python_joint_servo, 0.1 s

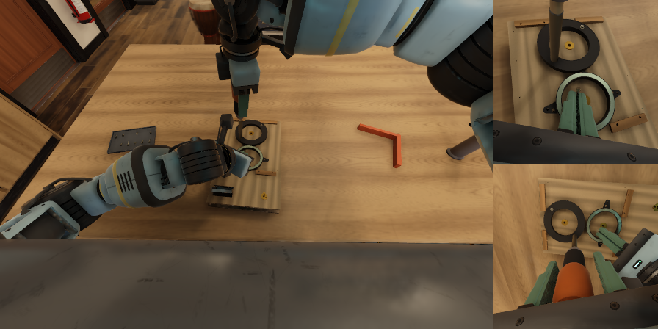R joints 132 9 -91 81 -83 88 150, 540 20 192, 9 4 -100, -97 -20 -10, 52. L joints 78 26 -67 124 25 -83 -130, 484 16 49, 58 -33 -75, -50 -87 0, 2. Torso joints 346. Base. Camera 200 0 471, 51 1 -86, 1 -100 0
right.servo_j([2.310, 0.151, -1.593, 1.410, -1.454, 1.544, 2.622])
right.gripper.move(0.052)
left.servo_j([1.364, 0.461, -1.176, 2.167, 0.432, -1.453, -2.270])
left.gripper.move(0.002)
torso.move(0.346)
base.move(0.000, 0.000, 0.000)

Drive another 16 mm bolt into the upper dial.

right.servo_j([2.312, 0.141, -1.599, 1.399, -1.463, 1.543, 2.619])
right.gripper.move(0.012)
left.servo_j([1.356, 0.460, -1.188, 2.138, 0.438, -1.451, -2.276])
left.gripper.move(0.000)
